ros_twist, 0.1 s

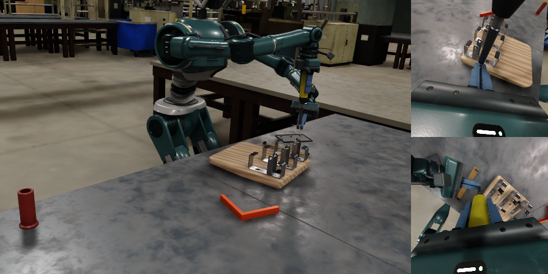R 519 2 1047, 1 1 -100, 71 -70 0, 33. L 517 14 892, 15 -85 -51, -98 -17 -1, 3. Base. Camera 979 -1503 1353, -48 81 -33, 85 53 5

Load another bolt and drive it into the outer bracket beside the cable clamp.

right_twist: {linear: {x: -0.002, y: 0.021, z: -0.015}, angular: {x: 0.00, y: 0.00, z: 0.00}}
right_gripper: {position: 0.000}
left_twist: {linear: {x: 0.000, y: 0.000, z: 0.000}, angular: {x: 0.00, y: 0.00, z: 0.00}}
left_gripper: {position: 0.000}
cmd_vel: {linear: {x: 0.000, y: 0.000}, angular: {z: 0.00}}
